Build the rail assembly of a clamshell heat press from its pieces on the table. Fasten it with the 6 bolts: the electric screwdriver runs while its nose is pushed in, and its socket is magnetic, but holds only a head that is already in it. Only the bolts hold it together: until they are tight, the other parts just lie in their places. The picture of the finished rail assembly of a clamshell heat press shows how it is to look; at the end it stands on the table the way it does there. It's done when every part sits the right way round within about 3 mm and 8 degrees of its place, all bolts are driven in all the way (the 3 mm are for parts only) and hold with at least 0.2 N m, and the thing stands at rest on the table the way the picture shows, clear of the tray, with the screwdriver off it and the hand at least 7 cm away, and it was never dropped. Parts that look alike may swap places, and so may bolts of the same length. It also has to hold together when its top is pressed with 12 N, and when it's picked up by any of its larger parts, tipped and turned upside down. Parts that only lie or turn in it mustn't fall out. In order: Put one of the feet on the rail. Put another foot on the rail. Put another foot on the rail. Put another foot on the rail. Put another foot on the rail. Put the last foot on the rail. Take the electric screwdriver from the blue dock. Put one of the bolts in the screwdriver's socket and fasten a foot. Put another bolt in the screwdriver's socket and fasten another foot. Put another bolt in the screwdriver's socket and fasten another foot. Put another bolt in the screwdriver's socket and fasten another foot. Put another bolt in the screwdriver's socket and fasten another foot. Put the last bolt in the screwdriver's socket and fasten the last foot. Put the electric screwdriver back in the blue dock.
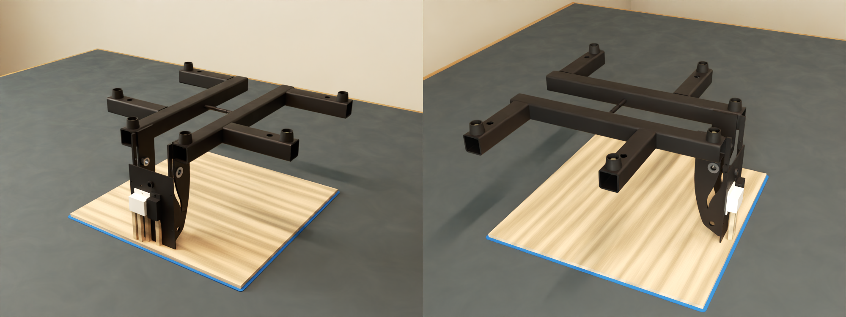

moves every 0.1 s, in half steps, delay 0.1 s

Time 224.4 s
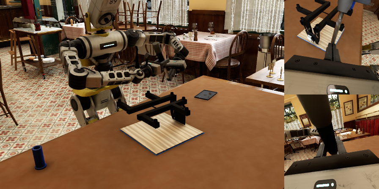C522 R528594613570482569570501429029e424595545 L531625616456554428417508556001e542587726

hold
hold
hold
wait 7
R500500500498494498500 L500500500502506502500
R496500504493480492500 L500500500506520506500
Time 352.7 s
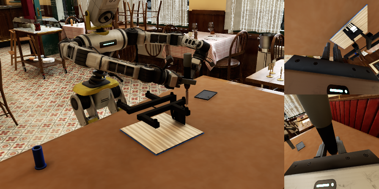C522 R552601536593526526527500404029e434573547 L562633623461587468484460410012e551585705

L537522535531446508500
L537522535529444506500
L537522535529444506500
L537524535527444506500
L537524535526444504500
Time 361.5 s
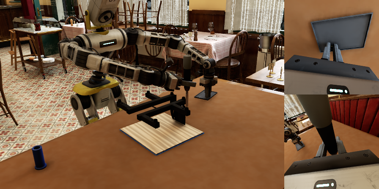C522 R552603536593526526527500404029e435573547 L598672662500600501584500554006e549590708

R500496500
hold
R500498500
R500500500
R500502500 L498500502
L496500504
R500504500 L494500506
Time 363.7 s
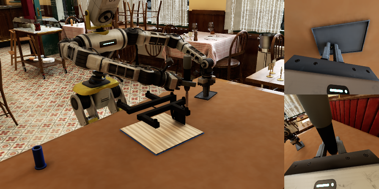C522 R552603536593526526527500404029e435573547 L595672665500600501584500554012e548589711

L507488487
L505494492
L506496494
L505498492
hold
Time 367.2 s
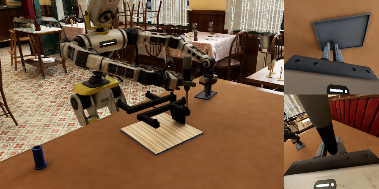C522 R552603536593526526527500404029e435573547 L597670662500600501585500553012e549589708

R500496500 L500504498500522500494
L500512500
R500498500 L500514500
L500510500
R500500500 L500506500
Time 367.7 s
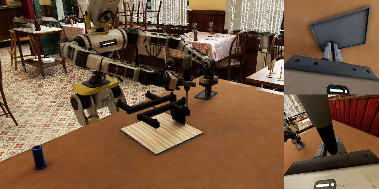C522 R552603536593526526527500404029e435573547 L598672662500600501590500544008e549590707

R500502500
R500504500
L500502500500500500492
hold
hold
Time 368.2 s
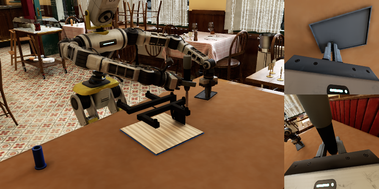C522 R552603536593526526527500404029e435574547 L597672662500600500590500544001e549590707

hold
hold
hold
hold
hold
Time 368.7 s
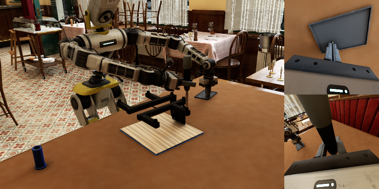C522 R552603536593526526527500404029e435574547 L598672662500600500590500544002e549590707

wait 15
R502502502
R504500502
R504500498
R502500496
R500500500
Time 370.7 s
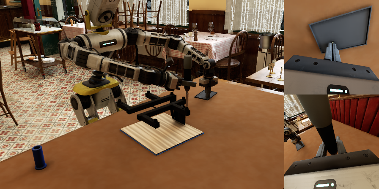C522 R552603536593527526527501404029e435573548 L598672662500600500590500544002e549590707

R498500506
R498500500
R500500496500500500500
R500500500
R500498506
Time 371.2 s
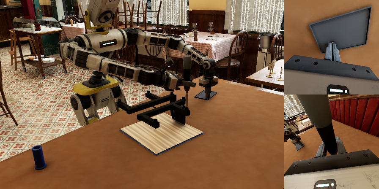C522 R552603536593526526527500404029e434574547 L598672662500600500590500544002e549590707

hold
R502498498
hold
R502500500
hold
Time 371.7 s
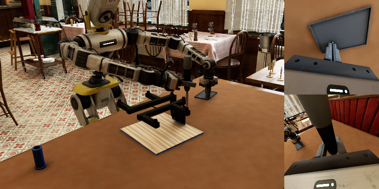C522 R552603536593526526526500404029e435574547 L598672662500600500590500544002e549590707

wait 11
R500500500
hold
R500502500
R500504500
R498504500
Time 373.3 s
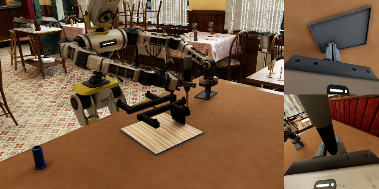C522 R552604536593526526527500404029e435574547 L598672662500600500590500544002e549590707

R498502500
hold
R500502500
hold
hold
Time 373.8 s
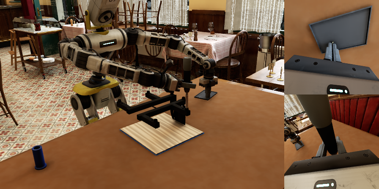C522 R551605536593526526527500404029e435575547 L598672662500600500590500544002e549590707

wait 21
L500500500
R500504500 L498488500500506502500
R500508500 L498476498498514504500
R500510500 L496470494498524504500
R500512500 L493472491498532506500
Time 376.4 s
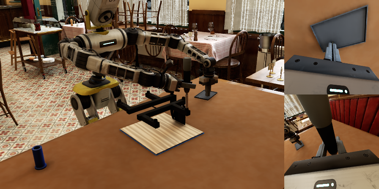C522 R551605536593526526526500404029e435575547 L597668661498600500594502534002e549589708

R500512500 L489474489499534508500
L487476487497536508500
L485478483497536508500
L485480483497536508500
R500512500 L484482481495536508500
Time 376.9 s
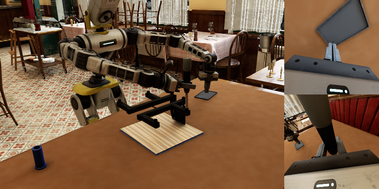C522 R551605536593526526526500404029e435575547 L593662657490600499600510500002e550587707

L482482481495536508500
L482482481494536506500
L482482479492536507500
L482484479493534509500
L482486481493534509500
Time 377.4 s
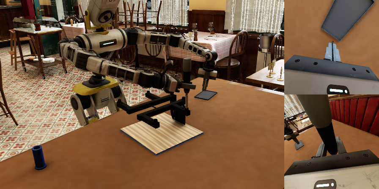C522 R551605536593526526526500404029e434576547 L588657652482598497593516466002e550587705

R500512500 L482486481492536507500
L480486479492536507500
L480486477491534507500
L482484477491534507500
L482486479491534507500
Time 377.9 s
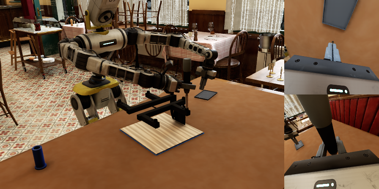C522 R551606536593526526526500404029e434576547 L582652646474597497572517433002e551586703

R500512500 L482488479489534507500
L480488479489534507500
L482486479489534507500
L482486479489534507500
L482486479486534505500
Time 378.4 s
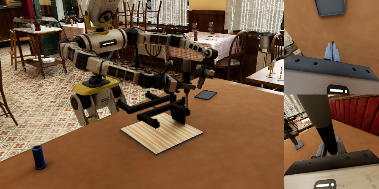C522 R551606536593526526526500404029e435576547 L578648641467594496548513413002e551587699

L480486479486534505500
L480486479487534507500e503494488
R500512500 L482488479487534507500
L482488479484532505500
L480486479484532505500
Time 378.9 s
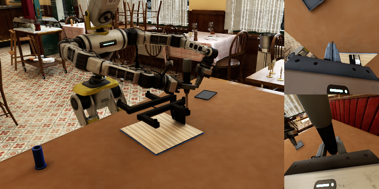C522 R551606536593526526526500404029e434576547 L572645635461592494517501402002e552586697

L480488479485532507500
R500512500 L482488477483532507500
L480488477482532505500
L480488479482532505500
L482488479482532505500
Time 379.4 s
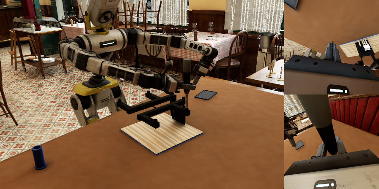C522 R551606536593526526526500404029e434576547 L567641630453588493486485402002e552587693

L482488479482532505500
L480488479482532505500
R500512500 L480488479480530506500
L480490479480530506500
L480488477480530506500
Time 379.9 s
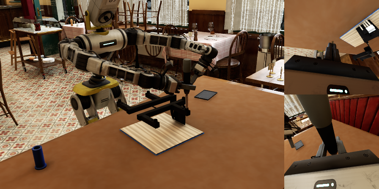C522 R551606536593526526527500404029e435576547 L561637624447584492459467415002e552588689

L480488477478530506500
R500504500 L480488479478530506500
R500498500 L480490477478528506500
R500500500 L480488477478528504500
L480488479478528504500
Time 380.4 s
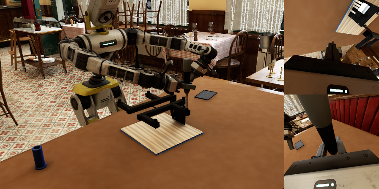C522 R551606536593526526526500404029e434576547 L556634618440580491440449438002e552589685

L480488479476528506500
L482488477476528506500
L482488477476528504500
L480488479476526504500
L478490480474526504500
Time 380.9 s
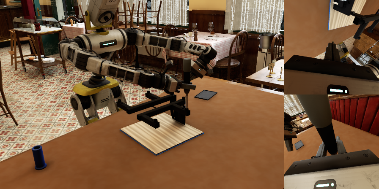C522 R551606536593526526527500404029e434576547 L550631612435575491430435469002e551590680

L480488479474526504500
L480488477474526506500
L480490477474526506500
L480490477474526504500
L480488477474524504500
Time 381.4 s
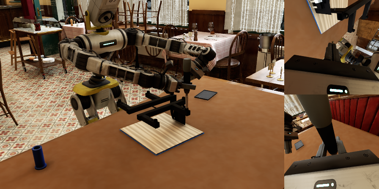C522 R551606536593526526526500404029e434576547 L545627606429569490430429505002e550592675

L480488479472524504500
L482488479472524504500
L482488479472524504500
L480488479472524504500
L480490479472522504500
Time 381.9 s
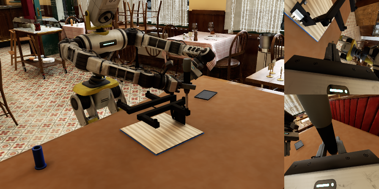C522 R551606536593526526526500404029e434576547 L539624600423563489439433542002e548593670

L480490477470522504500
L480488477470522504500
L480488479470520504500
L480490479470520502500
L480490477470520502500
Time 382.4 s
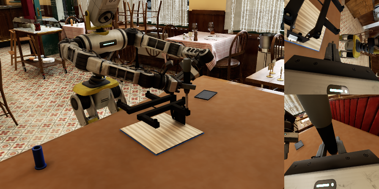C522 R551606536593526525526500404029e434576547 L534621595419557488452446569002e547595665

L480490477470520504500
L480488477468520505500
L482488479468518505500
L482488479470518502500
L482490481474516502500
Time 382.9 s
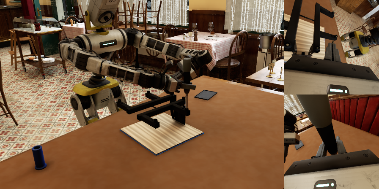C522 R551606536593526525526500404029e434576547 L529618589415551488468468589002e544596660

L487492483478512502500
L493496491486506503500
hold
L500500500500500500500
hold
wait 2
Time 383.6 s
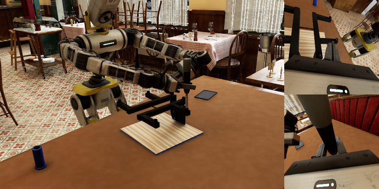C522 R551606536593526526526500404029e434576547 L527617586413548487474477594002e543597658

hold
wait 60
R500498500
R500480500
R496460504500496498500
R483438519504484494500
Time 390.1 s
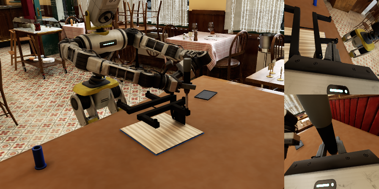C522 R551602536593526527528500404029e434574547 L527617586413548488474477594002e543597658

R467440541505472490500e479480490
R456448552505468486500
R450458558505466486500
R449464562505464486500
R447468564507464483500
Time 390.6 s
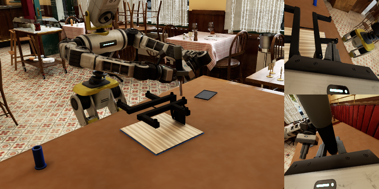C522 R541591548585515551551499414029e426572543 L527617586413548487474477594002e543597658

R445472565507466483500e475506490
R443474565507466483500 Le500494500
R445476565507466483500
R445480565507466483500
R447486564507468483500
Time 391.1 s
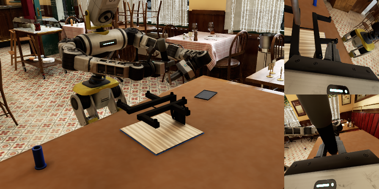C522 R526584566566500576575494435029e420574541 L527617586413548488474477594002e543596658

R451488562509470483500 L498500500
R458496557507472485500 L486502499
R468502547505476488500 L476506496502500500500
R483510533503484492500 L476506496
R493516519504490496500 L482504495502500500500
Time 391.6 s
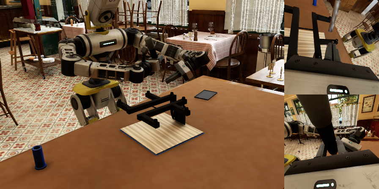C522 R515583581544487589588486455029e420580541 L523618586413549488474477594002e543598659

R501510508 L490502497
hold
L500498502
hold
hold
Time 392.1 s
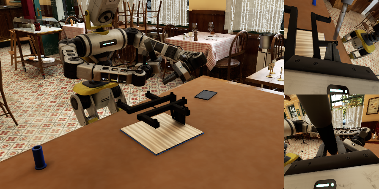C522 R514585582541485590589485457029e421582542 L521618585414549488474476593002e543598659

hold
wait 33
L498494498502500502500
L496488498502498502500
L496488498
L498492500
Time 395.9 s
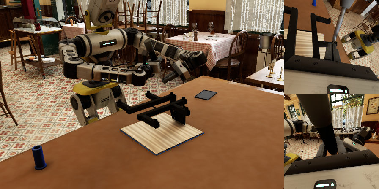C522 R515585582541485590589485457029e421582542 L521616585413548488473475593002e543598659

L500496500
L502496500
L500498502
L496498502
L496500498
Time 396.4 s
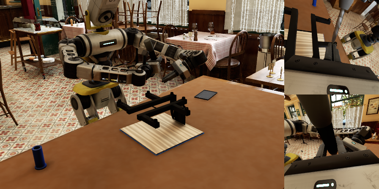C522 R514585582541485590589485457029e421581542 L521616585413548488473475593002e543598659

L498500496
L500498496
R500500500500502500500 L502496500500498500500
R502500500504512506500 L500496500496486496500
R506500498509526511500e459498487 L500496500491474493500
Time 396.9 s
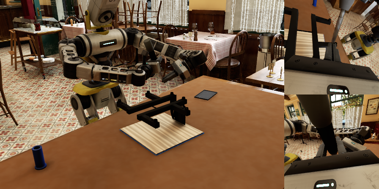C522 R515585582545484588587487453029e419582541 L521616585415550484469476592002e544598661

R508498497509532513500 L500494500489468491500
R508498497509534513500 L500494500487466491500
R508502495511534513500 L498496500487466489500
R506502494511534511500 L500496498489466489500
R506502494509534511500 L500496498489466491500
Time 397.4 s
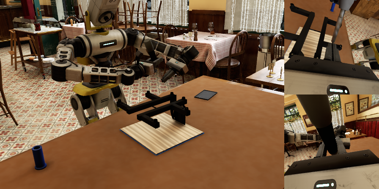C522 R517584580572483567568502427029e406584539 L521615585431555453439490579002e547602680

R506502494509532511500 L500496498487468491500
R504500496507520508500 L502500500492480495500
hold
L502500500500498500500
hold
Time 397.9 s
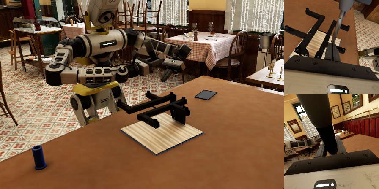C522 R518585579582484554556509418029e401587539 L521615585442555440427498569001e548603687

hold
hold
hold
hold
hold
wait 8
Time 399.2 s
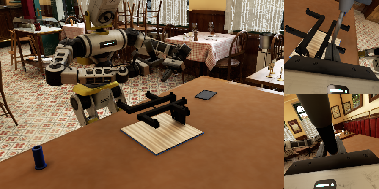C522 R518585579582483554556509418029e401587539 L521615585442555440427498569001e548603687

hold
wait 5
R496500504496488498500 L500500500504512504500
R494500506491474493500e526472498 L500500500509526509500
R494500506489466491500 L502500500511532511500
R493498509489466491500 L500498500511532511500
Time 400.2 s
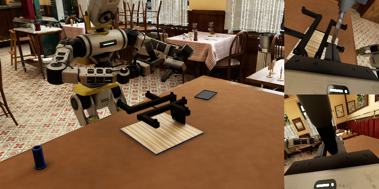C522 R517585580574482565566503425029e406584539 L521615585432554451437491577002e547602680

R494500506492478495500 L498498502507522508500
hold
R498500500500498502500 L500498500500502500500
hold
hold
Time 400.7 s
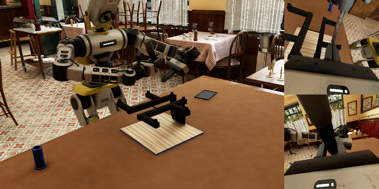C522 R516585581564483575576497435029e410583539 L521615585424553463448486584002e547601674

R500500502
hold
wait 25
L500500500500500500514
L500500500500500500508
R498494496 L504502504
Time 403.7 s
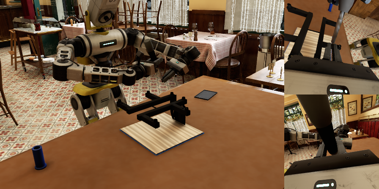C522 R516585581564483575576498435029e410582539 L521615585424553462448486584014e547601674

R495480484498504502500 L517504513500498500500
R493472466496510504500 L534504525500494498500
R493476438493516509500 L546504547502490496500
R495488412491520513500e470462496 L551504566501486492500
R498498398491522515500 L554504576501482492500e507484594
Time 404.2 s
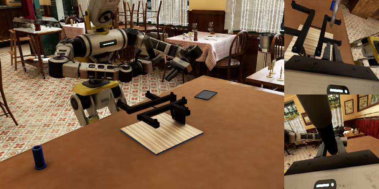C522 R515581571571490570570499428029e404576538 L529616592428555458443487581010e548599686

R500508396491524517500e482470499 L555502582499480492520
R501516392491526517500 L553502584501480492500
R499512392491524515500 L551496584501482492500
R499522392491524517500 L547500587499482492500
R504524393491526517500e510482501 L547500587499482492500
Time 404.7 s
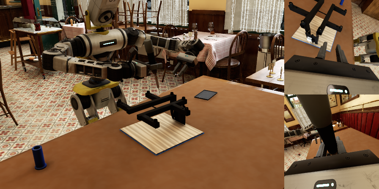C522 R515584541585507552552502415029e401570538 L544616615442561446428492569030e546593713

R502528400491524515500 L545498583499482492500
R500532404491522515500 L540498577500482494500
R501538416491520513500 L536498569500484494500
R501538432493520511500 L531498562500488496500
R500540452495516508500 L524498550500490496500
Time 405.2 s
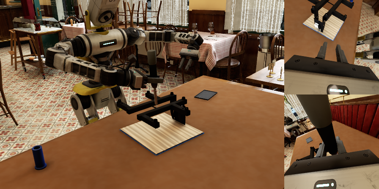C522 R515594513592523530531501405029e406570538 L556615638456564437417498555030e539580733

R502538470496512506500 L521500538500490496500
R501532488 L514500529500494498500
R500522498 L510502521500496500500
L505500512
R500502500
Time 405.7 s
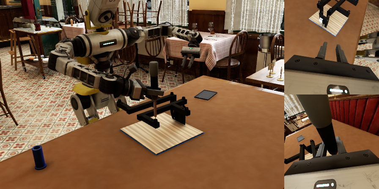C522 R515602509593526525526500403029e407573538 L559616645461564434414500550030e535573737

hold
R500498502 L500500500
hold
hold
hold
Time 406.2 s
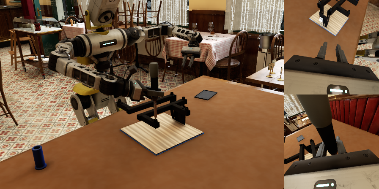C522 R515602509593526525526500403029e407573538 L559615646461564434414500550030e535573737

hold
hold
hold
hold
hold
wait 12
